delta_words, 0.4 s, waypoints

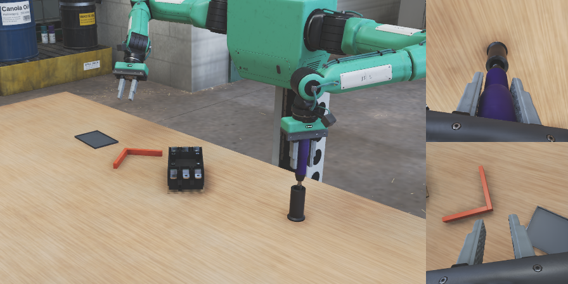R -296 542 1792, -14 75 -64, -98 0 22, 30. L 234 556 1272, 0 100 0, -96 0 -30, 35. Camera 1479, 0 37 93, 100 -1 0

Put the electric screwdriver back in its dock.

R right 0 tipaway 0 L left 1 down 28 tipaway 0 close 34
